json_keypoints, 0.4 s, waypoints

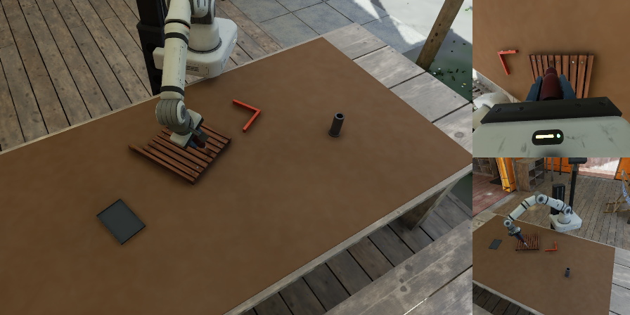R 233 -568 931, 12 40 -91, -27 -87 -42, 34. Base. Camera 570 -1311 1849, -16 60 -78, 96 27 1
{"arm": {"points": [218.2, -616.2, 1040.0, 240.6, -544.7, 942.4, 225.7, -591.5, 919.7]}, "base": [0.0, 0.0, 0.000]}

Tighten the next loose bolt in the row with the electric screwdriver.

{"arm": {"points": [235.7, -572.8, 1074.5, 245.4, -540.4, 958.9, 239.5, -559.1, 954.9]}}
